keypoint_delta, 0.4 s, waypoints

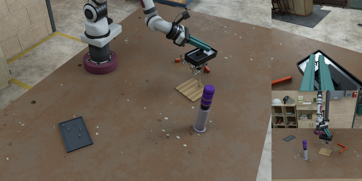R 292 552 902, 90 43 -6, -10 9 -99, 6. Camera 767, 0 66 75, 100 -1 0

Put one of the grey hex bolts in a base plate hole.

R500500500500500504500500496
